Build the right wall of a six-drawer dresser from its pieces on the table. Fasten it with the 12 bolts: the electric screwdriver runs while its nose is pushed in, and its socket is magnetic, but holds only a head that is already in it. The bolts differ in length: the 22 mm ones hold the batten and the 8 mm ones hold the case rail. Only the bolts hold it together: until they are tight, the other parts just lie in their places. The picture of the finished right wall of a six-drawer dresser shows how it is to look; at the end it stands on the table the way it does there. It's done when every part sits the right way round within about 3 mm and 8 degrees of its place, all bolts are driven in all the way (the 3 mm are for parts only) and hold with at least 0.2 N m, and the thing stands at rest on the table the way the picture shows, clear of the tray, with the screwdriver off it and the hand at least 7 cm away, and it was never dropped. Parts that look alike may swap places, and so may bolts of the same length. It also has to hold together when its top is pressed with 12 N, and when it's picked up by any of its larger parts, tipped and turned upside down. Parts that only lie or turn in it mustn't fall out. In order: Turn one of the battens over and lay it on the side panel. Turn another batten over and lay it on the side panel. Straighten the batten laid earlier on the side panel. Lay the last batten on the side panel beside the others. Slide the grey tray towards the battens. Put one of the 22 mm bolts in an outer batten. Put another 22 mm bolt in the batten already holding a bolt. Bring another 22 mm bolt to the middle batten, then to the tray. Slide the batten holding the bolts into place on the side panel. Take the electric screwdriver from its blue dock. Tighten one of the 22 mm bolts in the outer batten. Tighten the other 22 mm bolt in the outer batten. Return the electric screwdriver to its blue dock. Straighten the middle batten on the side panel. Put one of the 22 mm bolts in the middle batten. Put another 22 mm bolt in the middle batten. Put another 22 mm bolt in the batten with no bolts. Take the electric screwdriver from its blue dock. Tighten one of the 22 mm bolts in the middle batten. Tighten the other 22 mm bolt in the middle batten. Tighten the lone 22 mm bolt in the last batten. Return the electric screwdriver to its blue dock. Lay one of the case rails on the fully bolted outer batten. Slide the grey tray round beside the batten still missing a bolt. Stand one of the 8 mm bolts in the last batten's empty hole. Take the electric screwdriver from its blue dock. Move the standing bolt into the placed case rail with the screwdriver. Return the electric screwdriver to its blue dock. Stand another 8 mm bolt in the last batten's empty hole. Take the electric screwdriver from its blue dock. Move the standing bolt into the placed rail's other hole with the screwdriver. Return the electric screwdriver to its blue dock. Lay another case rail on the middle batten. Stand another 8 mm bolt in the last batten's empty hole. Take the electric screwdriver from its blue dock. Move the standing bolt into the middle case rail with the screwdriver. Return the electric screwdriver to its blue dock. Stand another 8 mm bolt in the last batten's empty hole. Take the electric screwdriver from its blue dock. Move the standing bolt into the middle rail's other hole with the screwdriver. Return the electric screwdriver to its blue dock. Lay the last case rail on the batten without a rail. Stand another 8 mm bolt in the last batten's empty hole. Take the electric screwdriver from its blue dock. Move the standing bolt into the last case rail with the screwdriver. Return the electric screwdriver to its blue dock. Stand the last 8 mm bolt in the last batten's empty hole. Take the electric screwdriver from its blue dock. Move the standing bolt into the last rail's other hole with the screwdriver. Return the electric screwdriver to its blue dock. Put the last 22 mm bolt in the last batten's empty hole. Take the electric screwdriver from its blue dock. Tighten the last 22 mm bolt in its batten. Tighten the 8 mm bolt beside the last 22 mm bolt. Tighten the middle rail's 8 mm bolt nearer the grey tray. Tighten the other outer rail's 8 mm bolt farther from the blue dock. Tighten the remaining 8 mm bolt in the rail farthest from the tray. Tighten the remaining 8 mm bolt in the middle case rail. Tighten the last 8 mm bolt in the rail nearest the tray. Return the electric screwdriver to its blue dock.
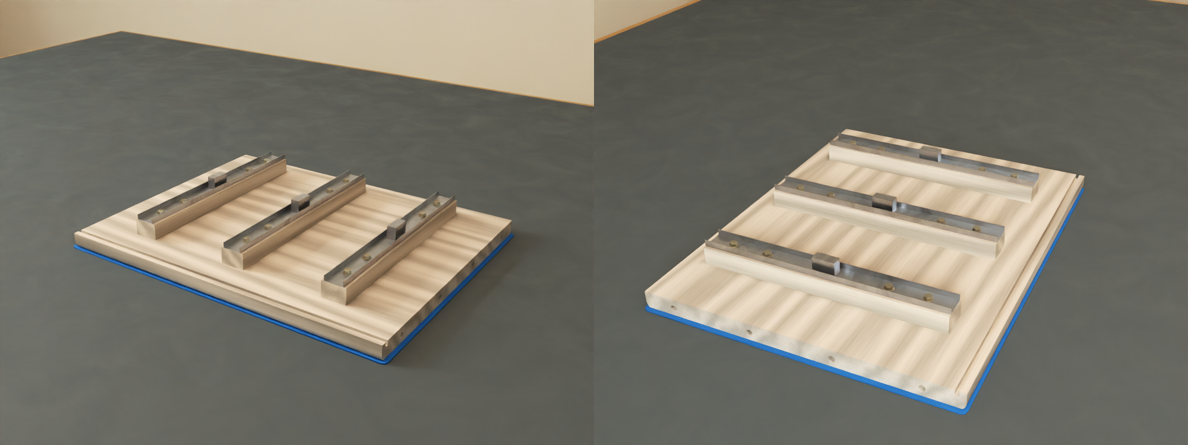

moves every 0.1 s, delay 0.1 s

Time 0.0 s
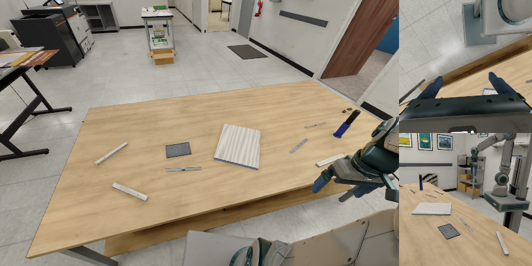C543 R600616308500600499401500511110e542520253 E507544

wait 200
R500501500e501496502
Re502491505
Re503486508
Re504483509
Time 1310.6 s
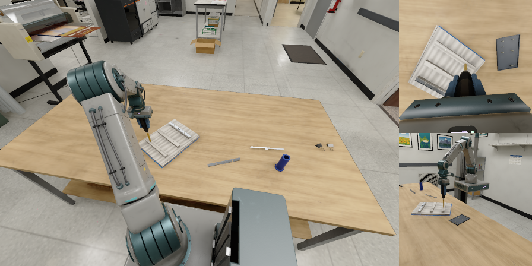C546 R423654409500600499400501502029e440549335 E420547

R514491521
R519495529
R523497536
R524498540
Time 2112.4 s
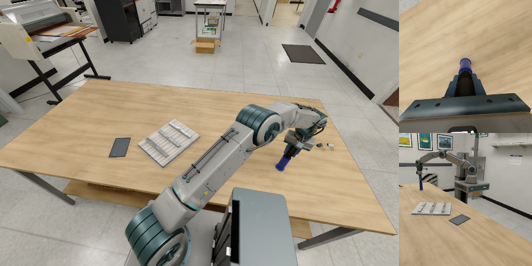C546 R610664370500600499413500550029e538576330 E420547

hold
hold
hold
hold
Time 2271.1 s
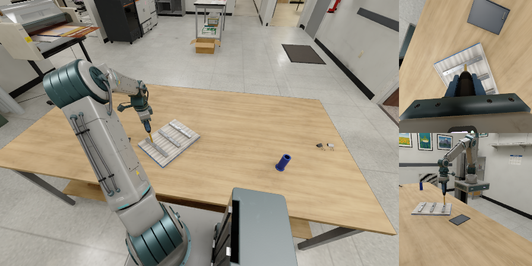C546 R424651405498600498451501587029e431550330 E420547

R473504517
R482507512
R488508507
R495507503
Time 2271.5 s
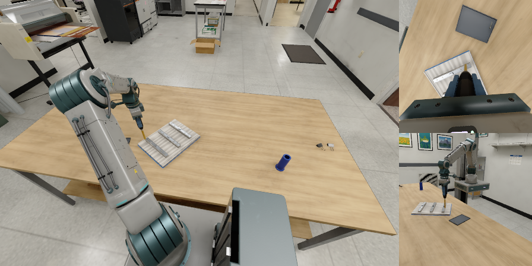C546 R414654411498600498451501587029e427556334 E420547

R498505501
R500503500
hold
hold
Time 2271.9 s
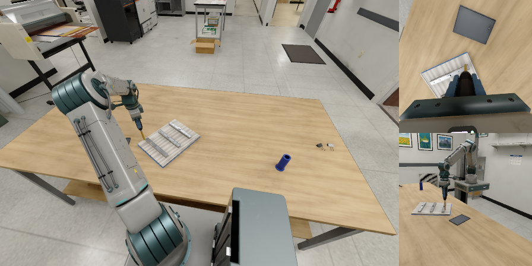C546 R413656412498600498451501587029e426557335 E420547

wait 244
R500500500
R501501499
R501502499
R500502499
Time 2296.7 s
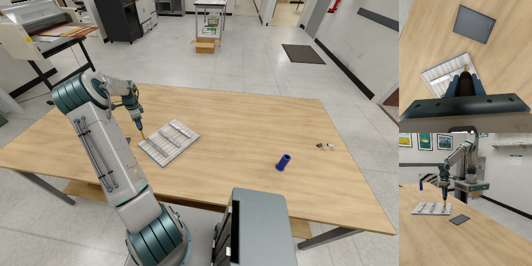C546 R413657411498600498451501587029e426557335 E420547

R500502500
R500502500
R501501501
hold
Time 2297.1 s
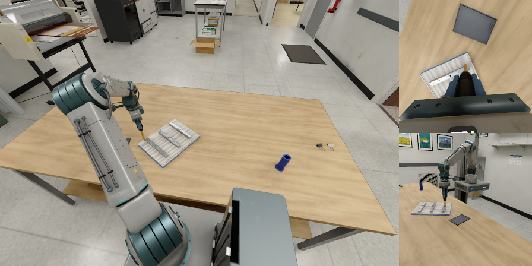C546 R413658411498600498451501587029e426558335 E420547

hold
R500499501
R501499501
hold
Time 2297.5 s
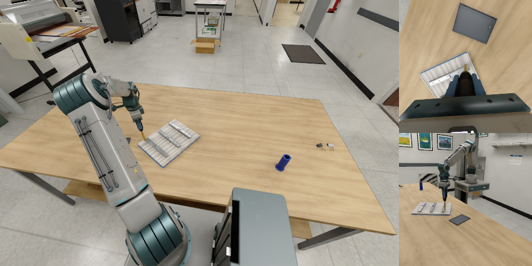C546 R413658412498600498451501587029e426558336 E420547

hold
hold
R501499500
hold
hold
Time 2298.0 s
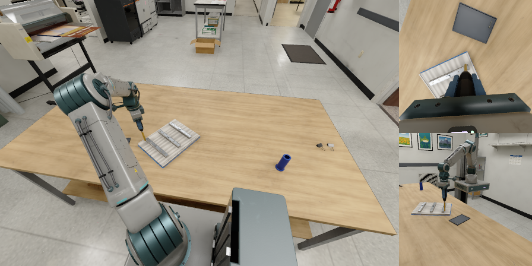C546 R414658412498600498451501587029e426558336 E420547

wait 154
R500498500
hold
hold
hold
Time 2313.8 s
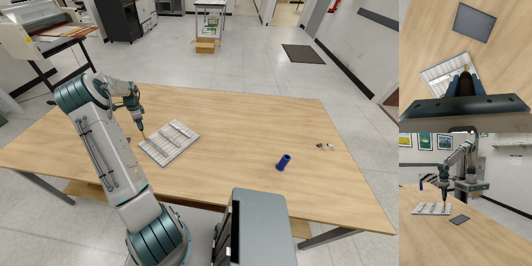C546 R414658412498600498451501587029e426558336 E420547

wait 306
R501499500
hold
hold
R500499500
hold
hold
hold
hold
hold
hold
hold
hold
hold
hold
hold
hold
hold
hold
hold
hold
hold
hold
hold
hold
hold
hold
hold
hold
hold
hold
hold
hold
hold
hold
hold
hold
hold
hold
hold
hold
hold
hold
hold
hold
hold
hold
hold
hold
hold
hold
hold
hold
hold
hold
hold
hold
hold
hold
hold
hold
hold
hold
hold
hold
hold
hold
hold
hold
hold
hold
hold
hold
hold
hold
hold
hold
hold
hold
hold
hold
hold
hold
hold
hold
hold
hold
hold
hold
hold
hold
hold
hold
hold
hold
hold
hold
hold
hold
hold
hold
hold
hold
hold
hold
hold
hold
hold
hold
hold
hold
hold
hold
hold
hold
hold
hold
hold
hold
hold
hold
hold
hold
hold
hold
hold
hold
hold
hold
hold
hold
hold
hold
hold
hold
hold
hold
hold
hold
hold
hold
hold
hold
hold
hold
hold
hold
hold
hold
hold
hold
hold
hold
hold
hold
hold
hold
hold
hold
R499498499
R498495498
R499491498
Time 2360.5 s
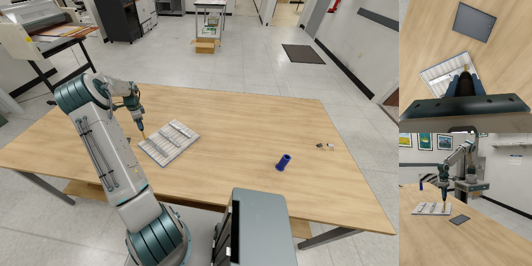C546 R414658412498600498451501587029e426558336 E420547

R502486498
R506483498
R515483496
R526485494
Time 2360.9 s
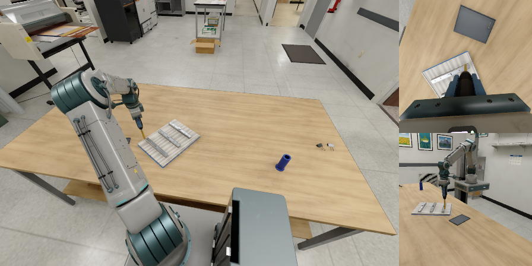C546 R414653411498600498451501587029e427556334 E420547

R540489491
R550491489
R555493488
R556494488
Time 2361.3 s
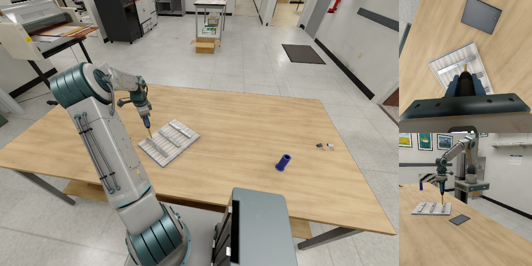C546 R432649408498600498451500587029e437547330 E420547

R557494487
R557493487
R557492487
R556493488
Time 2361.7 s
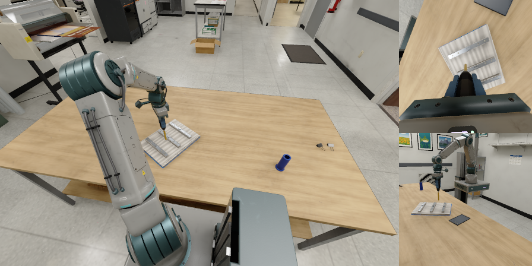C546 R455646403497600498451500587029e447541329 E420547

R556494488
R556494487
R556494486
R556494486
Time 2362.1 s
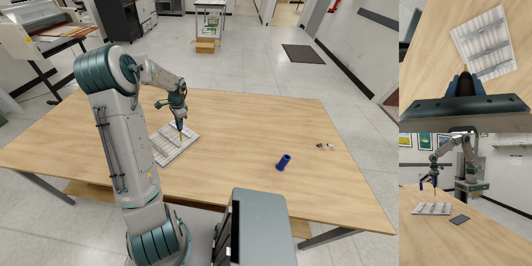C546 R477644398497600498451500587029e457538328 E420547

R557494487
R558494489
R558494489
R557494488
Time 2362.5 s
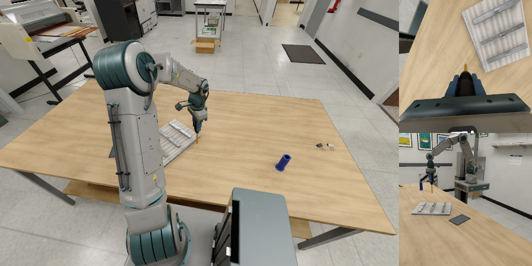C546 R498642394497600498451500587029e464537328 E420547

R555493488
R555492488
R556492488
R557493488
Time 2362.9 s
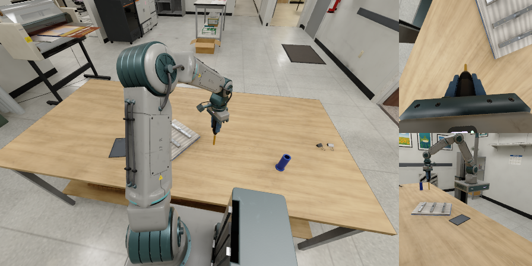C546 R520640389497600498451500587029e474538330 E420547

R557492488
R557492487
R556492487
R555493487
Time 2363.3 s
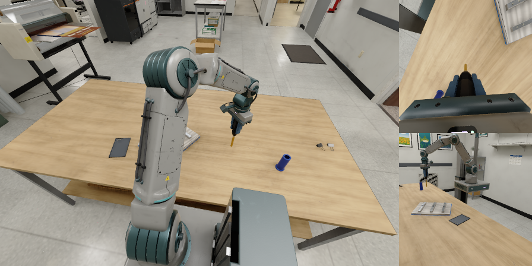C546 R546637384497600498451500587029e489542333 E420547

R554494488
R555494488
R556493488
R557494487
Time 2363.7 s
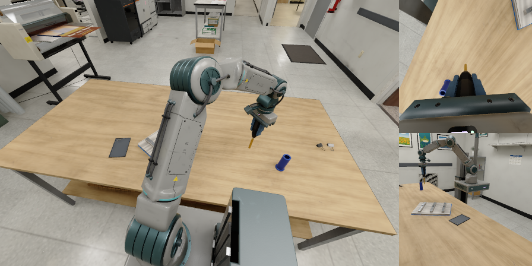C546 R569634379497600498451500587029e502548334 E420547

R556495487
R554497488
R549497489
R545498489
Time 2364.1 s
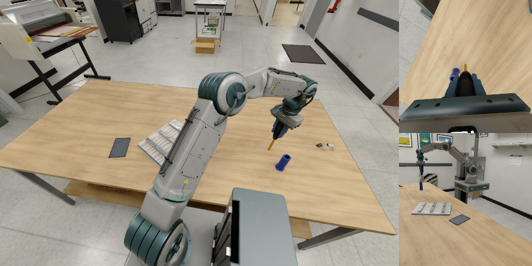C546 R589633375497600498451500587029e514555335 E420547

R540498490
R535499492
R525500495
R516500497
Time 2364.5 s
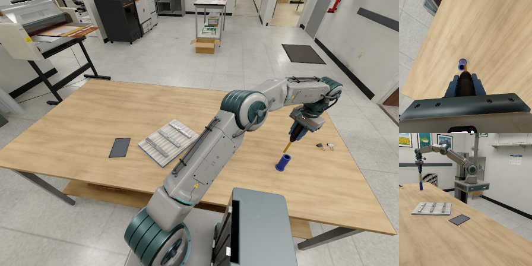C546 R607632371497600498451500587029e531568332 E420547

R507499499
hold
R500499500
hold
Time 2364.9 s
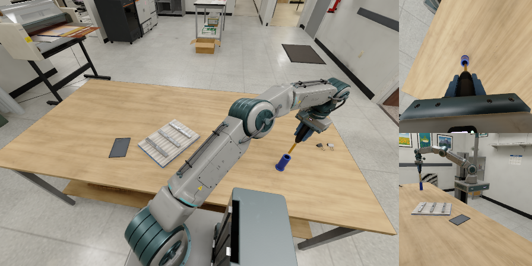C546 R610633370497600499451500587029e533570331 E420547

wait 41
R500502499
R500507498
R500516498
R500524498
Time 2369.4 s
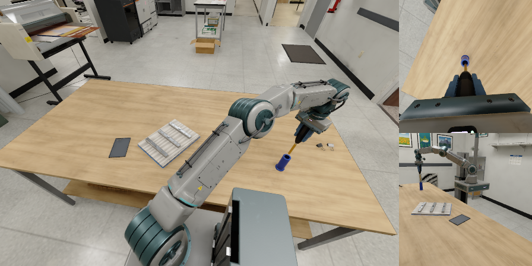C546 R610635370497600499451500587029e533570332 E420547

R500531498
R500535498
R499534499
R499530500
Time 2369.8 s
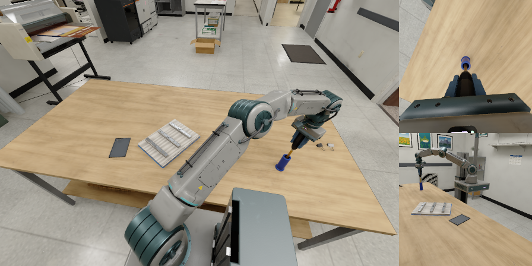C546 R610648369497600498451500587029e533574334 E420547

R499524500
R500519500
R501512500
R500507500
